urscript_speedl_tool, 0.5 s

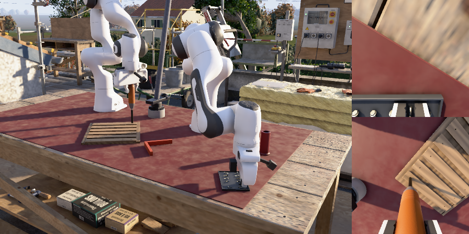R -230 381 1815, 0 100 0, -69 0 -73, 35. L 244 565 1130, 0 100 0, -2 0 -100, 10. Camera 1341, 0 28 96, 100 -1 0

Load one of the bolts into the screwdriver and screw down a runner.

speedl(in_tool([0.000, -0.001, 0.001, 0.00, 0.00, 0.00]), a=5) # right
rq_move(176) # right
speedl(in_tool([0.000, 0.000, 0.000, 0.00, 0.00, 0.00]), a=5) # left
rq_move(222) # left
